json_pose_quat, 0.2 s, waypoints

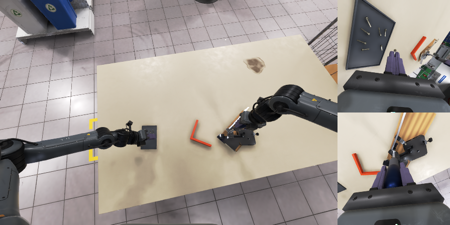R 412 -373 183, 0 0 -100, -25 -97 0, 35. L 377 91 62, 18 -65 -74, 22 -71 67, 2. Base. Head 0 69. Camera 216 0 873, 36 0 -93, 0 -100 0
{"right": {"position": [0.412, -0.373, 0.183], "rotation": [0.002, 0.992, -0.127, 0.002], "gripper": 0.035}, "left": {"position": [0.377, 0.091, 0.062], "rotation": [0.359, 0.922, 0.136, 0.043], "gripper": 0.002}, "base": [0.000, 0.000, 0.000], "head": [0.001, 1.201]}

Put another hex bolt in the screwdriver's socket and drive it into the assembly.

{"right": {"position": [0.412, -0.373, 0.181], "rotation": [0.002, 0.992, -0.127, 0.005], "gripper": 0.000}, "left": {"position": [0.380, 0.085, 0.063], "rotation": [0.406, 0.907, 0.007, 0.107], "gripper": 0.004}, "head": [0.002, 1.201]}
